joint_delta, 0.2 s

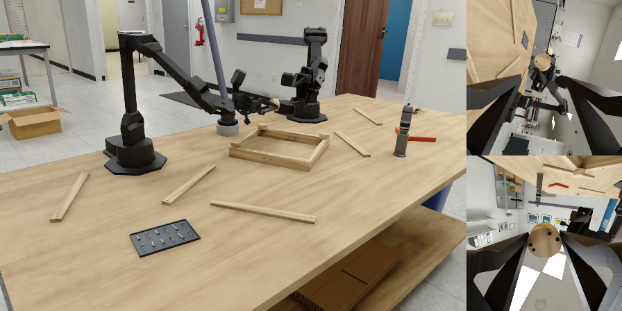R joints 32 1 128 127 48 -152, 388 -122 222, 36 93 -7, -92 35 -18, 40. L joints 47 11 109 124 38 -35, 364 -2 240, 22 -97 -10, 16 -7 98, 59. Camera 1199 -961 512, -71 59 -37, 64 77 0

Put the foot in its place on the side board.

R570523475602478492490
